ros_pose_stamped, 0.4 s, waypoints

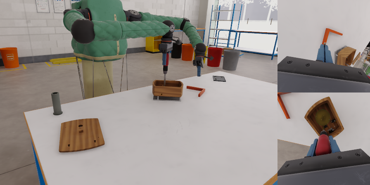R 633 140 220, 0 0 -100, 49 -87 0, 35. L 641 464 98, 40 -41 -82, 38 -74 56, 2. Camera 1578 -705 477, -78 53 -34, 56 83 1
right_pose: {position: {x: 0.6329, y: 0.1403, z: 0.2199}, orientation: {x: -0.968, y: -0.251, z: 0.001, w: 0.001}}
right_gripper: {position: 0.0354}
left_pose: {position: {x: 0.6411, y: 0.4638, z: 0.0976}, orientation: {x: 0.921, y: 0.247, z: 0.149, w: 0.262}}
left_gripper: {position: 0.0018}

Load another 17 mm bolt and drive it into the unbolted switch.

right_pose: {position: {x: 0.6332, y: 0.1407, z: 0.2180}, orientation: {x: -0.968, y: -0.251, z: 0.003, w: 0.002}}
right_gripper: {position: 0.0009}
left_pose: {position: {x: 0.6404, y: 0.3897, z: 0.1085}, orientation: {x: 0.929, y: 0.015, z: 0.233, w: 0.289}}
left_gripper: {position: 0.0003}
